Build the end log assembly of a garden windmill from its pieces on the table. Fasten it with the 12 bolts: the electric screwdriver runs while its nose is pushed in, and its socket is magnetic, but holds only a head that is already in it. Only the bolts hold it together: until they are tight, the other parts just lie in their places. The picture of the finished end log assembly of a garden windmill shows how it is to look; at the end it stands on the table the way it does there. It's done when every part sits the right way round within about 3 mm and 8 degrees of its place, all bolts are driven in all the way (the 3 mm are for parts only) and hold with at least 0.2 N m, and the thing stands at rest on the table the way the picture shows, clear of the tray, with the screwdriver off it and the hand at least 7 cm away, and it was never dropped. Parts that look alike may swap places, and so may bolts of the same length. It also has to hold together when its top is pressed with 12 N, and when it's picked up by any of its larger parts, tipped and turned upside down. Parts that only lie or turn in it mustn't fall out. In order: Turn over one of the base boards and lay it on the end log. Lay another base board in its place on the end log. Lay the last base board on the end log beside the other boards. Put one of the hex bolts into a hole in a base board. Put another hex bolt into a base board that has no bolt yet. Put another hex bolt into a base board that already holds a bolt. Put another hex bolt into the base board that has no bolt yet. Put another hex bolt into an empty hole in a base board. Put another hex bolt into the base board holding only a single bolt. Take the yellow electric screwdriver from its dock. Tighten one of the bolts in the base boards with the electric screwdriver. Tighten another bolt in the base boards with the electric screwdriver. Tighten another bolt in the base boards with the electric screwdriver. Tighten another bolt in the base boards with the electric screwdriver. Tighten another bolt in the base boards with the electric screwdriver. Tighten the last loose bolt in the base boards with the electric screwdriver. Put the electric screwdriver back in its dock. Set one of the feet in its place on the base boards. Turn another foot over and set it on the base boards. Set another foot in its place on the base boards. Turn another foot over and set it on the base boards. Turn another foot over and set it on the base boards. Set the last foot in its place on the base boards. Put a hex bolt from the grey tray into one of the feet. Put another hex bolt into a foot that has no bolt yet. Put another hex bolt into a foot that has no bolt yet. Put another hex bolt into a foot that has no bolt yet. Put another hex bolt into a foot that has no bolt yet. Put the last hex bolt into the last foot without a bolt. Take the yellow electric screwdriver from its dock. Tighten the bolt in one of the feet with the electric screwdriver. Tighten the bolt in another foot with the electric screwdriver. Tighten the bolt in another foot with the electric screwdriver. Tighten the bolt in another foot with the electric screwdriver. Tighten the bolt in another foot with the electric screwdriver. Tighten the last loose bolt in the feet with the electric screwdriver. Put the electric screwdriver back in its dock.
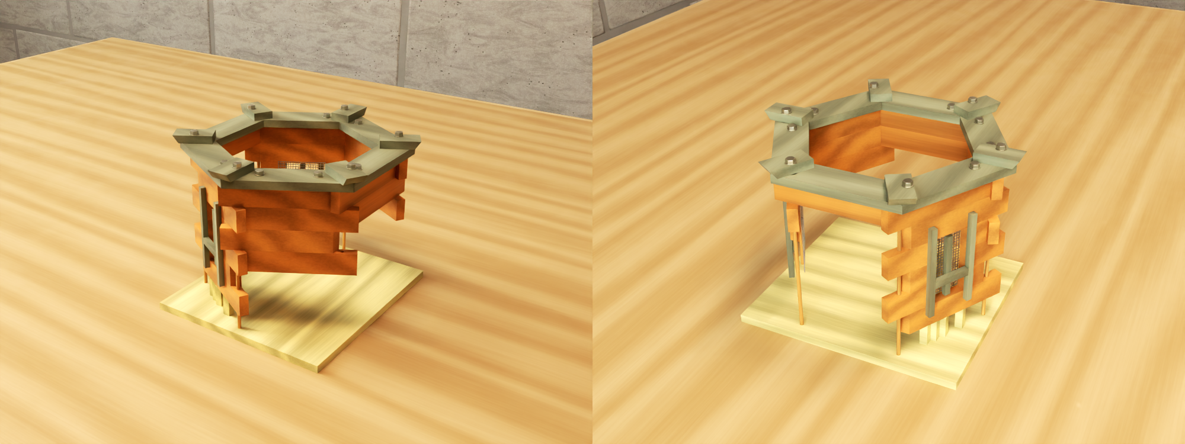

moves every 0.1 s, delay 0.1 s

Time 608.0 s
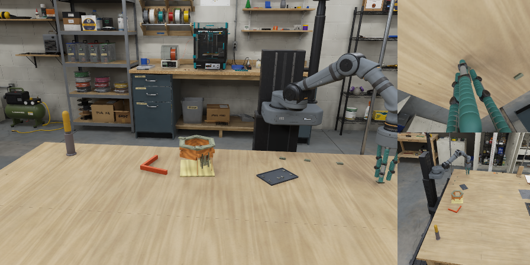C520 R684644517500600500403500526032e654538557

R496503505500537500500
R497503505500533500500
R498505504500524500500
R499509503500514500500
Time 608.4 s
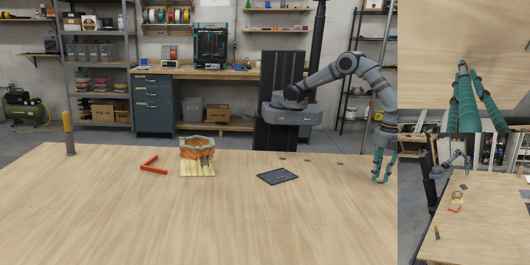C520 R682645519500600500432500574032e654537558

R499509502500506501500
hold
R500501500500500500500
hold
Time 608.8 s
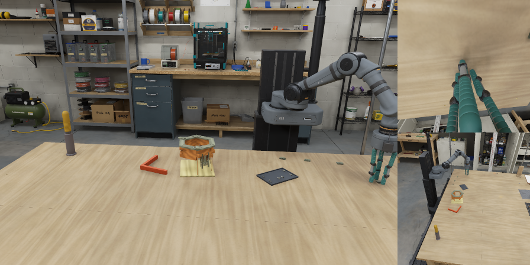C520 R682648520499600500443500582032e655537558

hold
hold
R501501500
R501503499
hold
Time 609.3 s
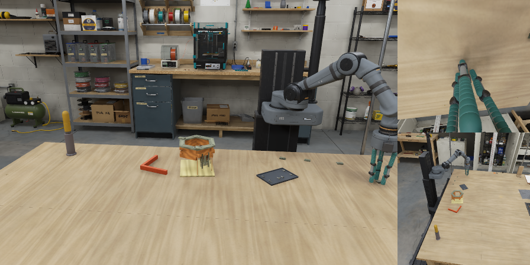C520 R682648520500600500443500582032e655538558

R500502500
R500502500499500499500
R500503501
R500500500500500500500
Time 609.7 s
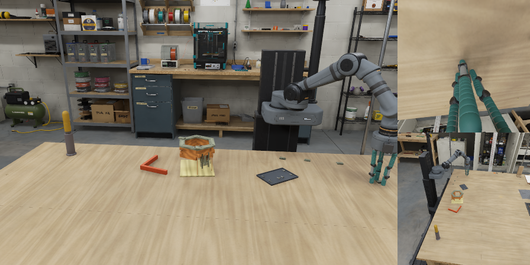C520 R682649520500600499443501582032e655538557

R500500500501500501500
hold
hold
hold
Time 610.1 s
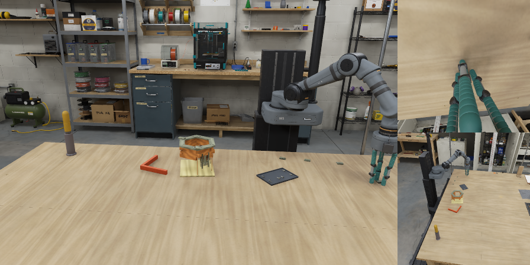C520 R682649520500600500443500582032e655538557

hold
R500500500500500500483
hold
hold
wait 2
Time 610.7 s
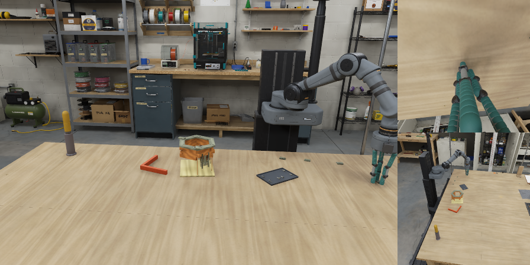C520 R682649520500600500443500582020e655538557

hold
R500500500500500500494
hold
hold
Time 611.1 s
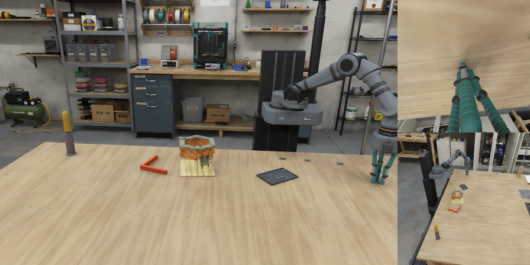C520 R682649520500600500443500582019e655538557

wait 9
R500492500
R500482500
R500479500
R500483500500500500500
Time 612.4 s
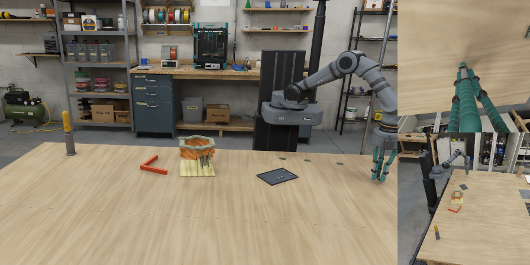C520 R682644520500600499443501582019e654536558

R500491500
R500497500
hold
hold
hold
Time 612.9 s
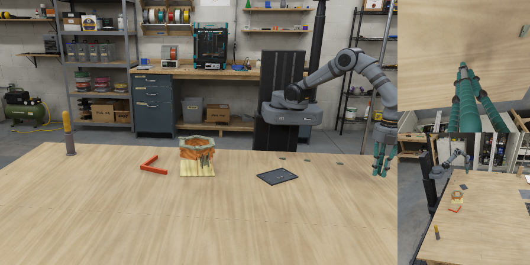C520 R682641520500600500443500582019e653534560

B500496500
B500486499
B500474499
B499462499
B499452498
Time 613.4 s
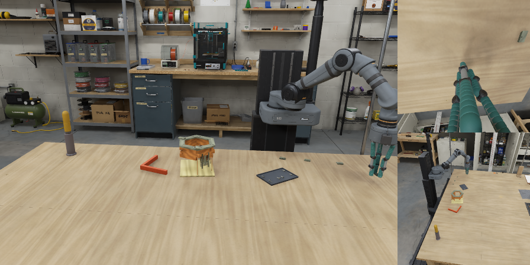C520 R677641520500600500443500582019e648534560

B500444497
B499439497
B499436498
B500436498
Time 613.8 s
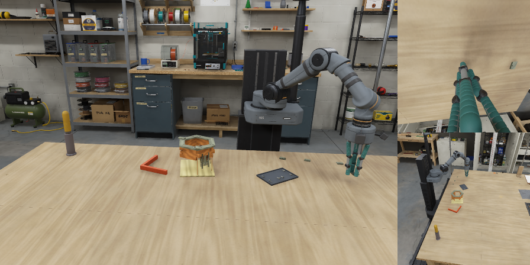C520 R652641522500600500443500582019e623534562

B499439497
B499444497
B500451498
B500460499
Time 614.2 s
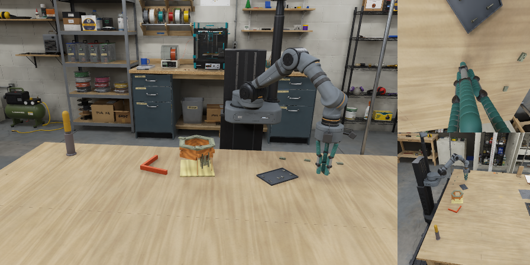C520 R624641524500600500444501583019e596534564

B500470499
B500482499
hold
hold
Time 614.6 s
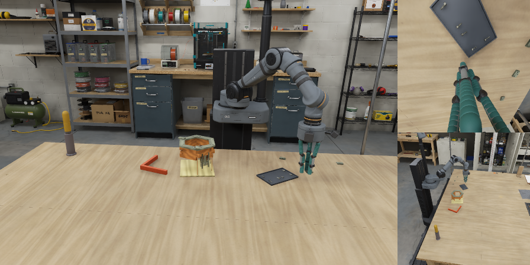C520 R609640525501600500444501583019e581534566

hold
hold
hold
hold
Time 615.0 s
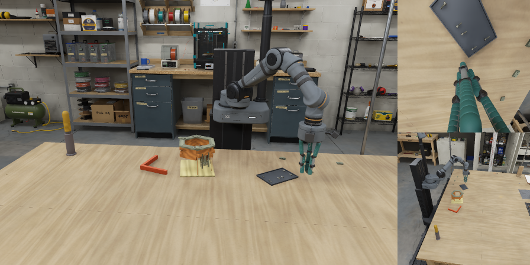C520 R610641525500600500444500583019e582534566

hold
hold
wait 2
R500499500
R498492500500499500500
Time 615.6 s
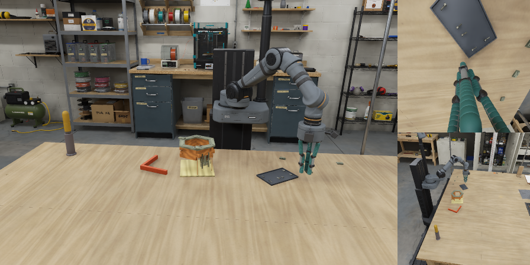C520 R610641525500600500444500583019e582534566

R494484499500497500500
R482480497500487500500
R469481496500475500500
R459482495501468500500
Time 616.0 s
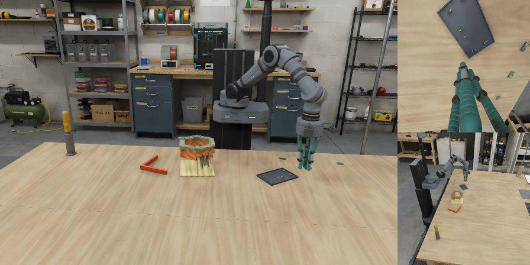C520 R606635525500600499437501578019e578530567

R455482496501465500500
R454482499501464500500
R454483501500464501500
R454483502500464501500
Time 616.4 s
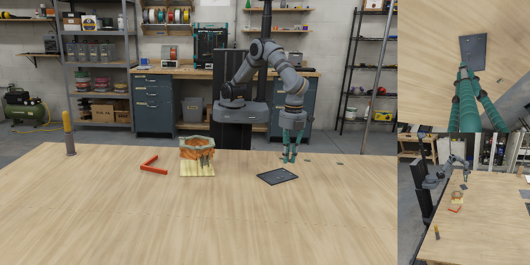C520 R587627523501600499407501537019e563524570

R455483503501464501500
R455483505501464501500
R455484506501464500500
R456485508501464500500
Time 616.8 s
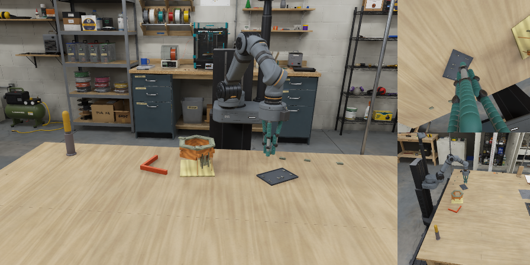C520 R567619525501600499401500483019e549518575

R456485509500464501500
R456485511500464501500
R456485513501464501500
R455487514501464500500
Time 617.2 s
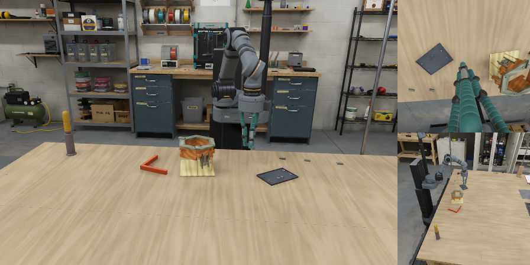C520 R548613529501600499424500435019e536514583

R455490514501464500500
R455494516500465501500
R457499517500467501500
R466506515500471500500
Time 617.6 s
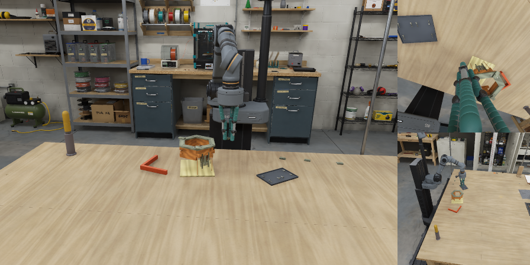C520 R528608536501600499469499405019e525512591

R476511510500477500500
R488514505500487501500
R497513502
R501508500
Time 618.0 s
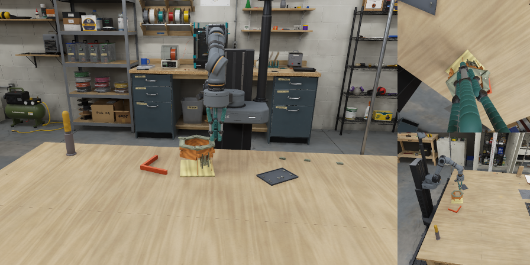C520 R517612541501600499502499400019e518512594

R500503500500500500500
hold
hold
hold
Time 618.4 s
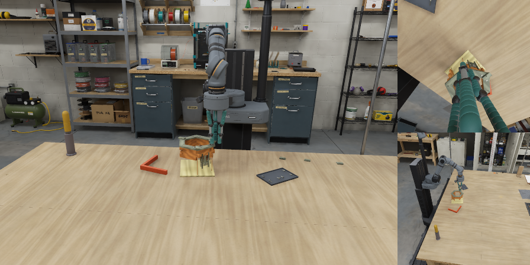C520 R517614541501600499503499400019e518512593

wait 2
R501500500
R501501500
R501502500
R501503500
R501503500
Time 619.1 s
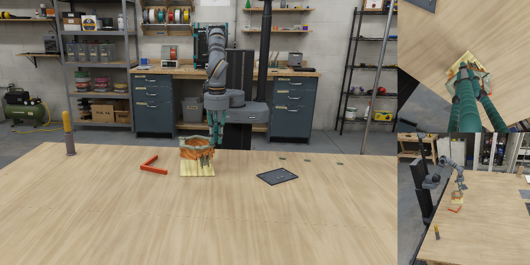C520 R517615541501600499502499400019e518512593

hold
R500501500
hold
R500501500
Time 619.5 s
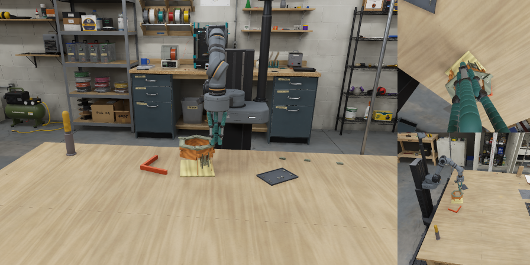C520 R518616541501600499502499400019e519512593

R500502500
R500502500
R499502500
hold
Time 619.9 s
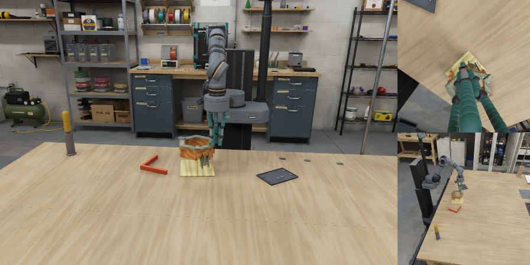C520 R518616541501600499502499400019e518512592

R500502500
R500502500
R500502500
R501503501
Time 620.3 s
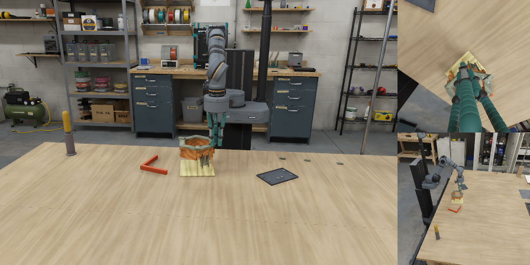C520 R517617541500600499502499400019e518512592

hold
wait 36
R500502500
R500501500
R500501500501500500515
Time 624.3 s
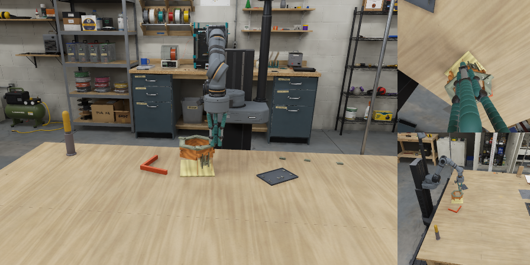C520 R518617541500600499502499400019e518513592

R500501500501500500509
hold
hold
R500500501
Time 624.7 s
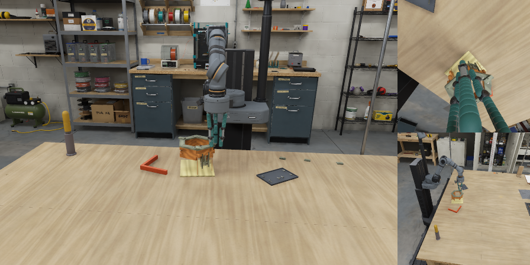C520 R518617541500600500503500400028e519513591

R500499501
R500496500
R500492500
R501488500499500500503
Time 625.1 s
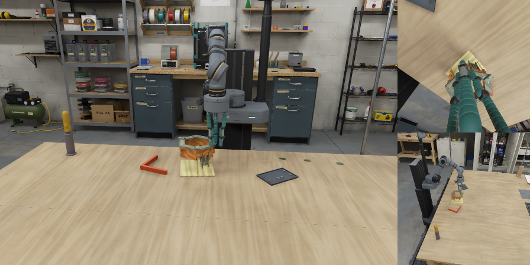C520 R518616541500600500502500400029e518513592

R503483499
R508481500500503500500
R522486501501511500500
R536493502501519500500
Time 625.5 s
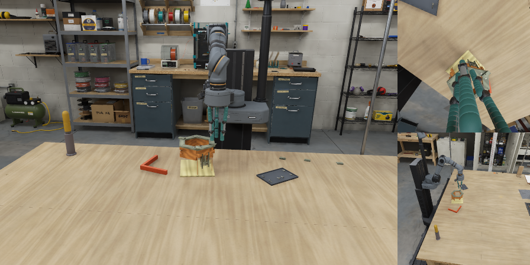C520 R519610541501600499501499400032e520511595

R545499504500523500500
R547505506500525500500
R545512509500526500500
R542519511501526499500
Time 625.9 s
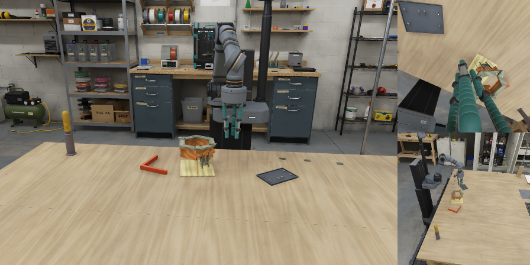C520 R537609543500600499469499405032e528509596

R540522513500525499500
R539522514500525500500
R539521516500526500500
R540522518500526499500
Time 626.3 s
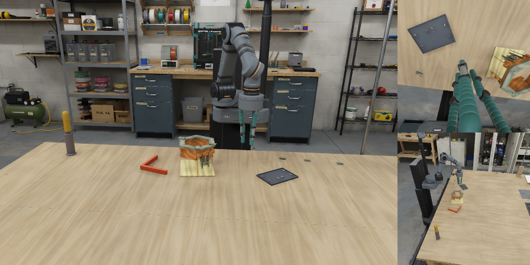C520 R555618548500600499435500424032e539510593

R539523520500526499500
R538523522500526499500e525505495
R537522523500526499500
R536521524500525499500
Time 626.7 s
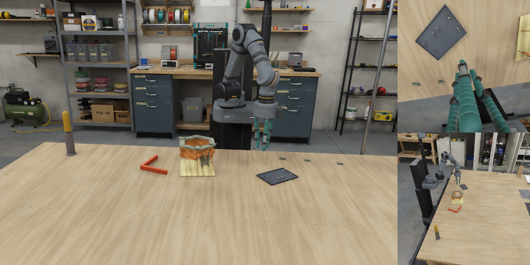C520 R572628556500600500411500455032e550511591

R535521524500524499500
R532520524500523500500
R526517521500520500500
R522513517500517499500
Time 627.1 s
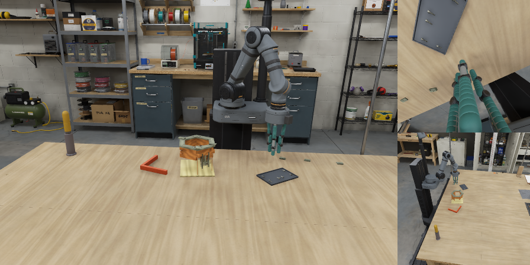C520 R587637566500600500401500489032e565514589

R516509513500512499500
R510505509500508499500
R505502504
hold
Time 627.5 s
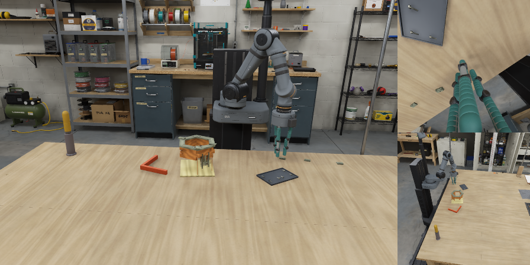C520 R595641572500600499400500509032e573515590

R501500500501500500500
hold
R500500500500500500500
hold
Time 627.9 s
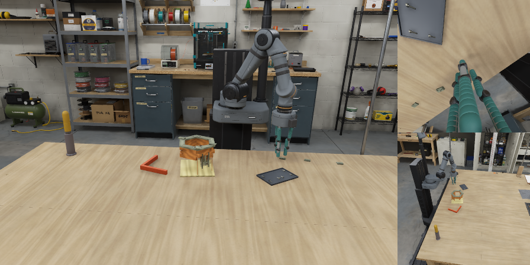C520 R596642572500600500400500510032e574516590

hold
hold
hold
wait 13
R500500500500497500500
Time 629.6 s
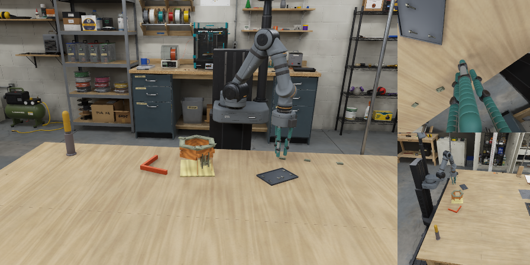C520 R595642573500600500400500510032e574516590

R500501500500488500500
R501502501500478500500
R501502502500470500500
R501502503500464500500
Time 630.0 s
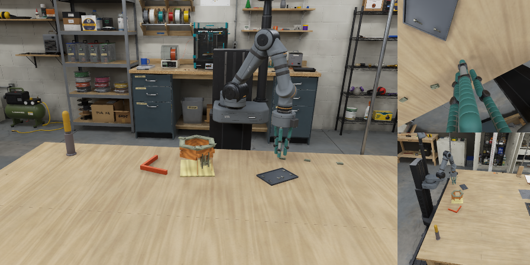C520 R596642573500600500401500486032e574516590

R500502504500459500500
R501502504500457500500
R501502504500456500500
R501502503500456500500
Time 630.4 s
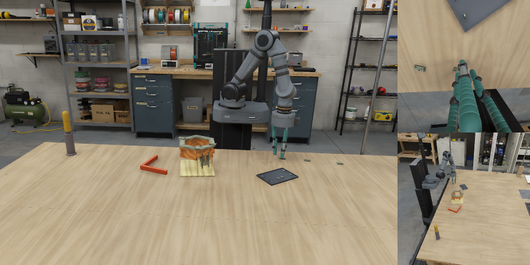C520 R596643574500600499427500431032e574516590

R501502504500456500500
R501502504501456500500
R501502504501457500500
R501502504500457500500
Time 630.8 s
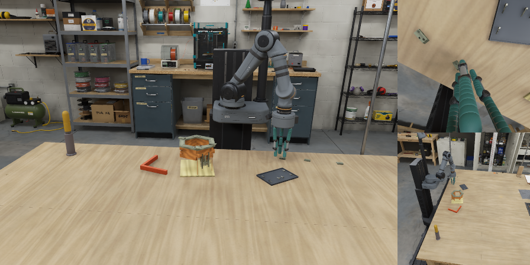C520 R596644576501600500486500401032e574517591

R501501504500456500500
R500501504500456500500
R500502504500456500500
R500502504500458500500
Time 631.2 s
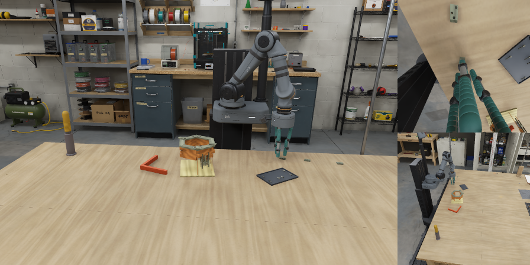C520 R597645578500600500550500413032e574518592

R501502503500462500500
R501504502500469500500
R501507502500479500500
R501509502500489500500
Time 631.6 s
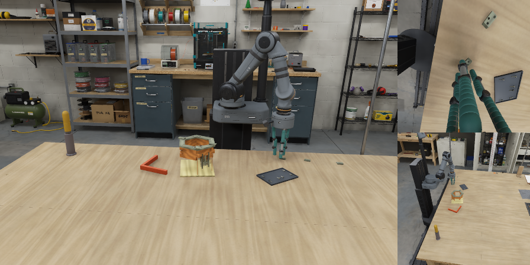C520 R597646579500600500586500450032e575518592

R500506502500496500500
R500501501500499500500
hold
hold
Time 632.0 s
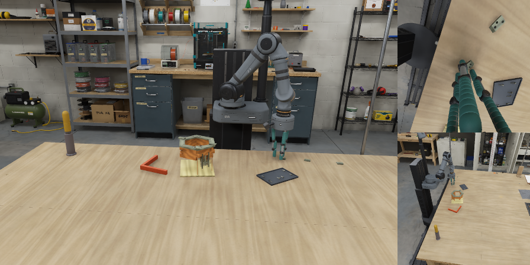C520 R597648580500600500590500456032e577520591

hold
R500502500
R500503500
R500503500
R500503500
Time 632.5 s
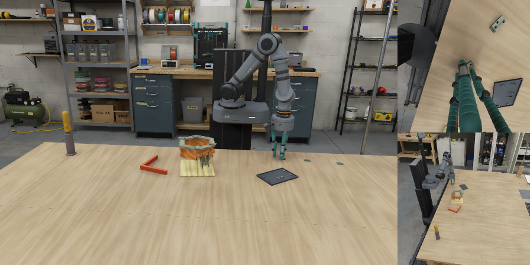C520 R597649580500600500590500456032e577520591

R499503500
R500500500
hold
hold
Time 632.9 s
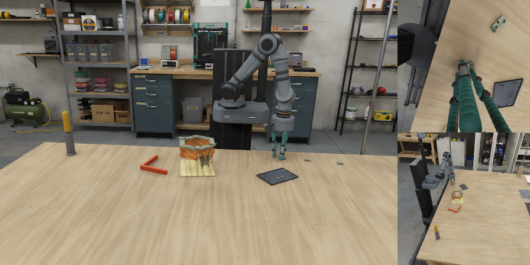C520 R597649580500600500590500456032e578521591

hold
hold
hold
R500500500500500500484
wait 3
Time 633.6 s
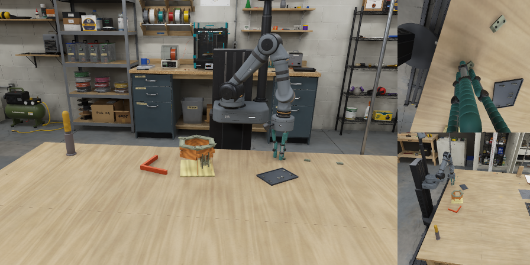C520 R597649580500600500590500456020e578521591

hold
hold
R500500500500500500506
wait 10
R499493499500500501500
R498485499501499503500
